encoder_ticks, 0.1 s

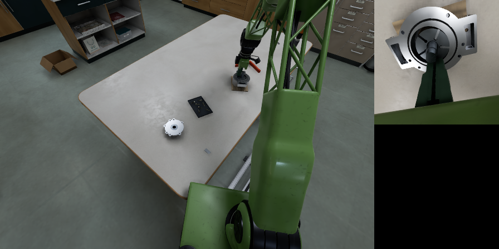R joints -2 46 96 0 38 89, 909 26 66, 1 0 -100, -100 -4 -1, 2. Torso joints 574. Base. Head 10 55. Camera 11 207 724, 57 10 -82, 17 -98 0
2027,2570,3141,2047,2479,3061,2,574,0,0,2048,2161,2673

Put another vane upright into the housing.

2028,2574,3142,2048,2475,3059,0,574,0,0,2048,2162,2673
